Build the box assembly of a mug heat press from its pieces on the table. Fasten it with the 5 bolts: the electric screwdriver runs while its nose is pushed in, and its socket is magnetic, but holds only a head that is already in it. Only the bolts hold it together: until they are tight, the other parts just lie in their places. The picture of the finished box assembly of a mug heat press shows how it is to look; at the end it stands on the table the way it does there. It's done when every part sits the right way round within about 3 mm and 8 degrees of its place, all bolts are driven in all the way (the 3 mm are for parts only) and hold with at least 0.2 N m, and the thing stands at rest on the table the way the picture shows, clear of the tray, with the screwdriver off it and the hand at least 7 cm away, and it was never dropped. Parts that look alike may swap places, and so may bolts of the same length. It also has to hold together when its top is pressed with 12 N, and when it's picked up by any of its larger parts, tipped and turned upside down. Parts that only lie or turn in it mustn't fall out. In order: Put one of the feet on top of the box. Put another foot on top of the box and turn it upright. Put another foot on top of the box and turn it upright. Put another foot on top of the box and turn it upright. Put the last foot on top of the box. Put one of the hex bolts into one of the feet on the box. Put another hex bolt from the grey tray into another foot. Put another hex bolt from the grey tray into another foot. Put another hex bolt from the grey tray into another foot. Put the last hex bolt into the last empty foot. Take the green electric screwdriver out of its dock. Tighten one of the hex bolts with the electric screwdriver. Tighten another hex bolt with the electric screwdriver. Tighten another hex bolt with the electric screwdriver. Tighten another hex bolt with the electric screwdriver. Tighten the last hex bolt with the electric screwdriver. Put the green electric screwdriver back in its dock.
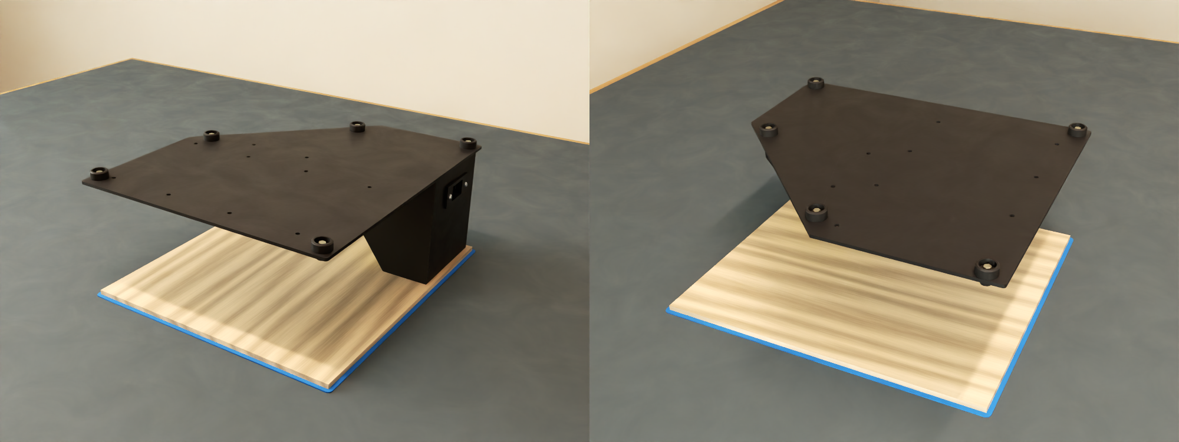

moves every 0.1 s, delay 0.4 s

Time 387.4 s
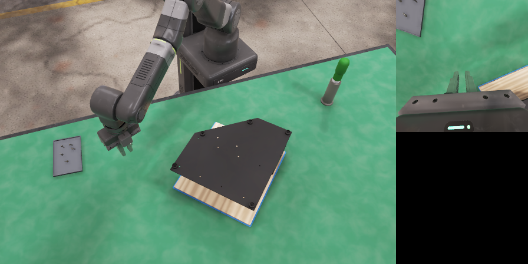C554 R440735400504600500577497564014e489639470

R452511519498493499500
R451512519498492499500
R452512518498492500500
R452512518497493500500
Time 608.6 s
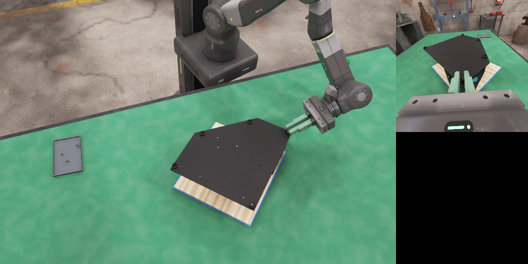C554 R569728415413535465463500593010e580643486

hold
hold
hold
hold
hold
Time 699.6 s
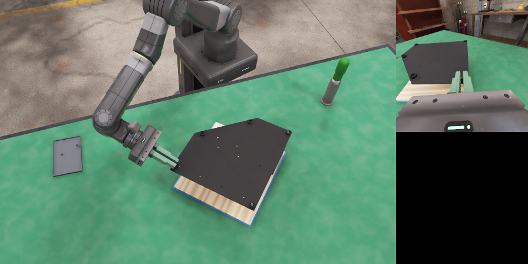C554 R483728384586536462460501409006e476649468

hold
R501500501500500501504
hold
hold
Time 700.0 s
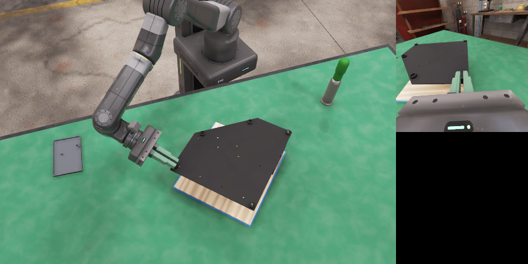C554 R483728384586536462460501409006e476649468

hold
hold
hold
hold
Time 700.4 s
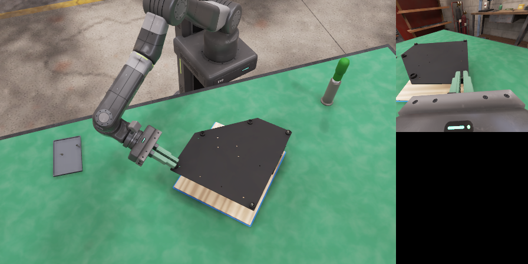C554 R483728384585536462459500409006e476649468

hold
hold
hold
hold
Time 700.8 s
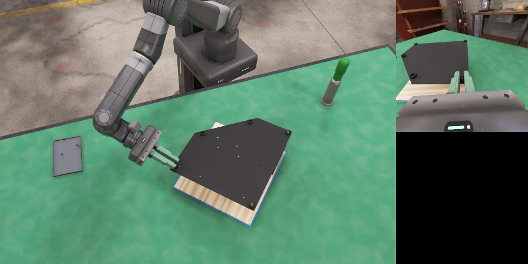C554 R483728384585536462460500409010e476649468

hold
hold
hold
hold
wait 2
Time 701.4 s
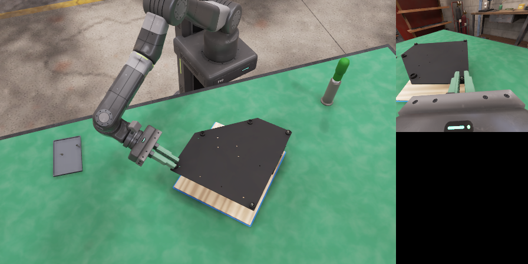C554 R483728384585536462460500409010e476649468

hold
hold
hold
hold
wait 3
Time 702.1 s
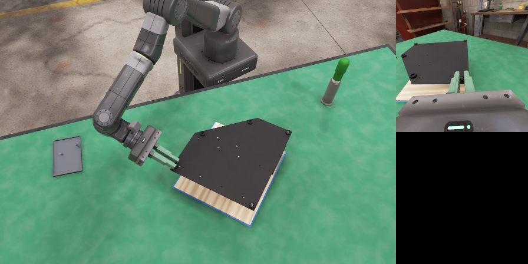C554 R483728384585536462460500409010e476649468

hold
hold
hold
hold
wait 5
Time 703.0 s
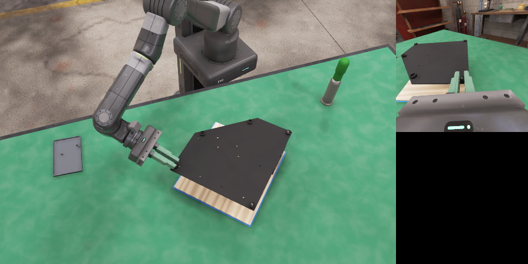C554 R483728384585536462460500409010e476649468

hold
hold
hold
hold
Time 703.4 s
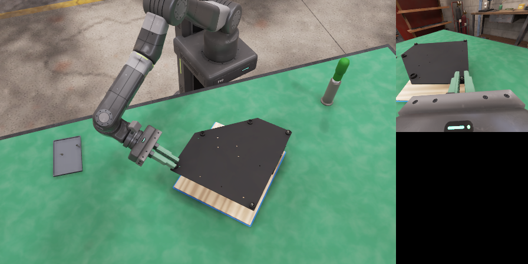C554 R483728384585536462460500409010e476649468

hold
hold
hold
hold
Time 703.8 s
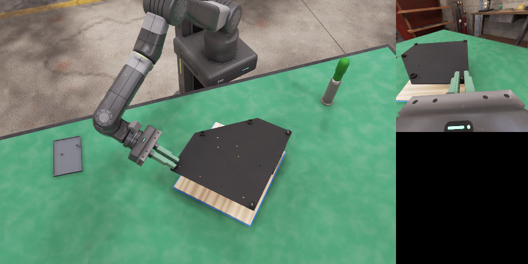C554 R483728384585536462460500409010e476649468

hold
hold
hold
hold
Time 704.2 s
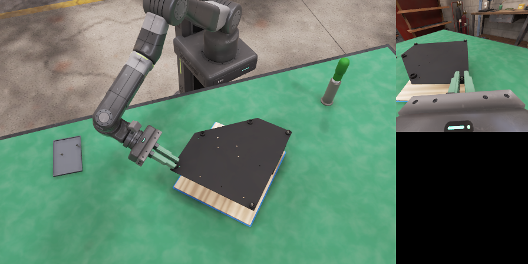C554 R483728384585536462460500409010e476649468

hold
hold
hold
hold
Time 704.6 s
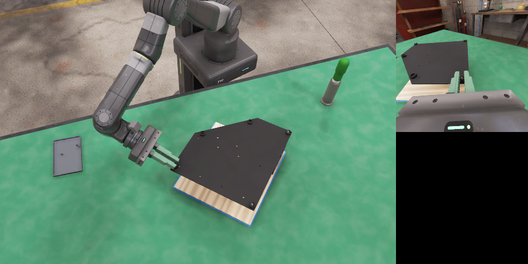C554 R483728384585536462460500409010e476649468

hold
hold
hold
hold
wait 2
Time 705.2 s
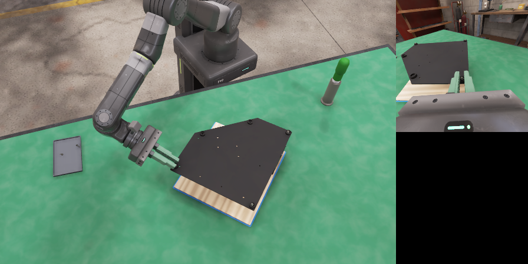C554 R483728384585536462460500409010e476649468

hold
hold
hold
hold
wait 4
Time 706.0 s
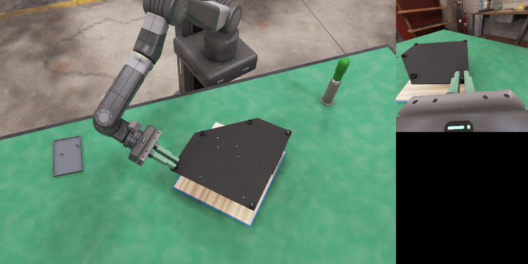C554 R483728384585536462460500409010e476649468

hold
hold
hold
hold
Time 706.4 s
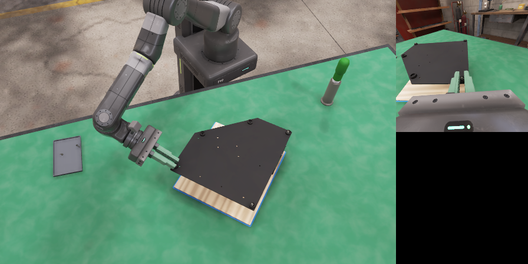C554 R483728384585536462460500409010e476649468

hold
hold
hold
hold
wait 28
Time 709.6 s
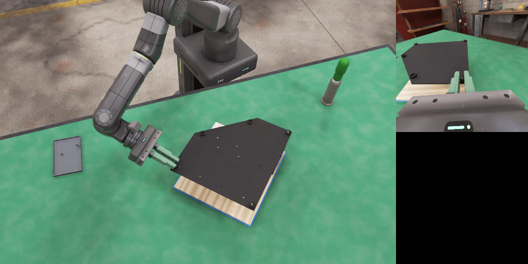C554 R483728384585536462460500409010e476649468

hold
hold
hold
hold
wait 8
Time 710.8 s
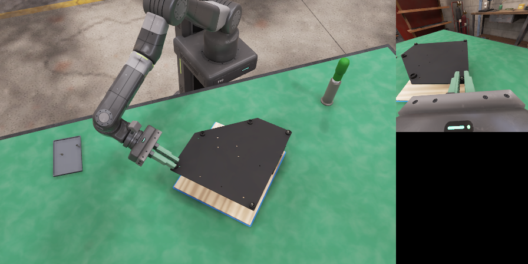C554 R483728384585536462460500409010e476649468

hold
hold
hold
hold
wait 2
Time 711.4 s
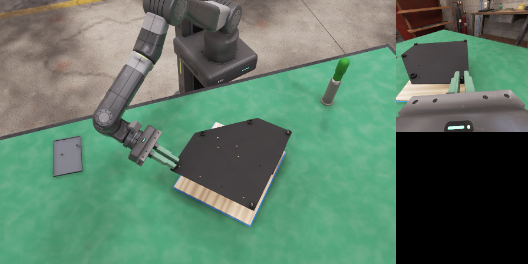C554 R483728384585536462460500409010e476649468

hold
hold
hold
hold
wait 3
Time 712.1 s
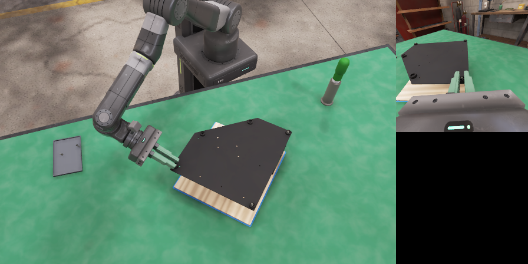C554 R483728384585536462460500409010e476649468

hold
hold
hold
hold
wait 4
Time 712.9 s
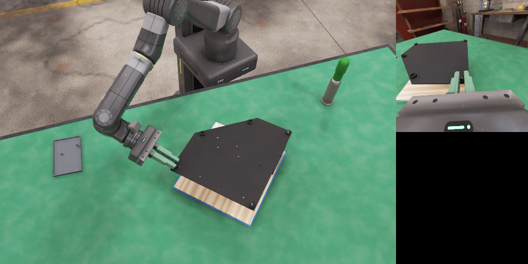C554 R483728384585536462460500409010e476649468

hold
hold
hold
hold
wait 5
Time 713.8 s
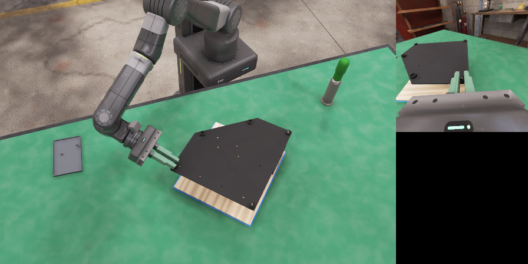C554 R483728384585536462460500409010e476649468

hold
hold
hold
hold
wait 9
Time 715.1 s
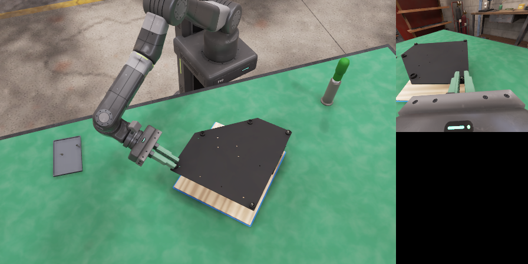C554 R483728384585536462460500409010e476649468

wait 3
R500498501
R498493502
R490488504500500501504
R478487508501500502500
R465494511503499506500
R456504513506499512500
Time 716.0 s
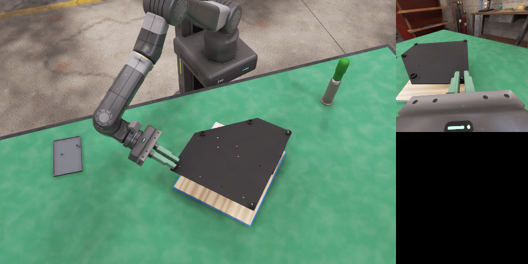C554 R483727384585536462460501409010e476648468

R451512514509499517500
R449516515510500520500
R449518515510500521500
R448518515510500521500
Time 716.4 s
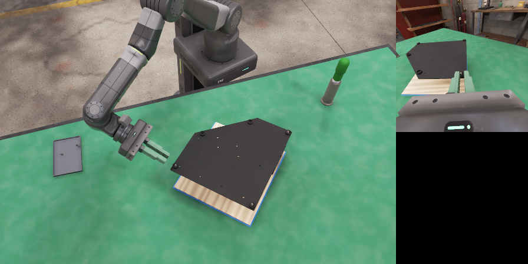C554 R471724388583543464460501408014e472648471

R448518515510500521500
R447518515510500522500
R447518515510501522500
R446517515510501522500
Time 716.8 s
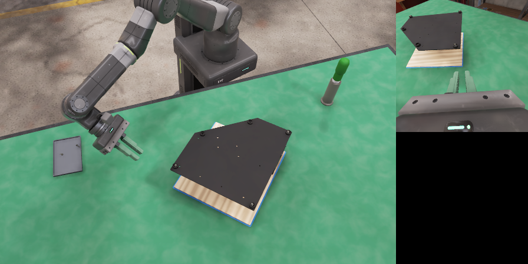C554 R452730393570566471460502408014e469650471

R446516516509501522500
R447516516509501522500
R447516516509501522500
R447516516510501522500
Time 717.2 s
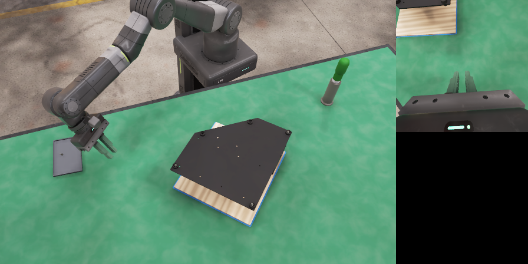C554 R429738399546587482459503409014e466654470

R450516514509501521500
R456517512507501517500
R465517510505501512500
R475517508502500507500
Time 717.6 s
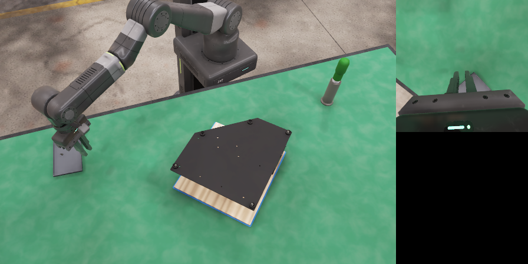C554 R406744406517598495457502410014e463660468

R486515505501500504500
R495512502
R500507500
hold
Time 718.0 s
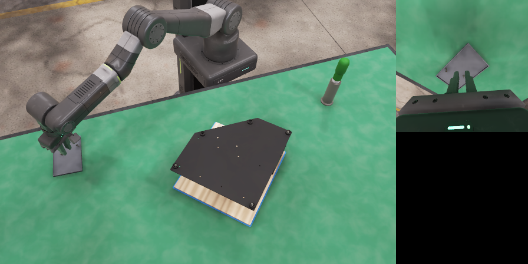C554 R385752411492599506455501411014e458670466

hold
hold
hold
hold
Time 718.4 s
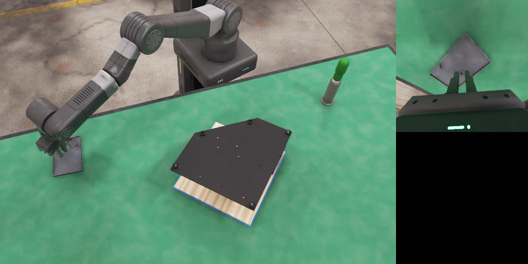C554 R383757412490599506455501411014e457672465

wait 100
R501500501500500500503
R500503501
R500506502
R500508502500501500495
R501507502
R500506501
R500505501499500500505
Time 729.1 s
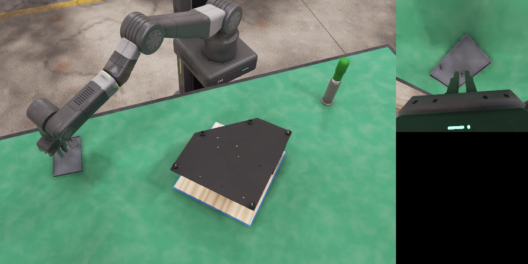C554 R383758412490599506455501411017e457673465

hold
R501501501
hold
hold
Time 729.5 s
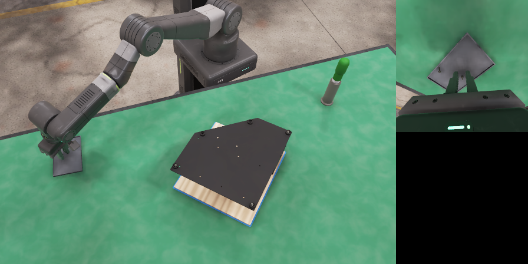C554 R383761412490599506454501411017e456674465

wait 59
R500498501
hold
R499499501
R500501501
R501502501
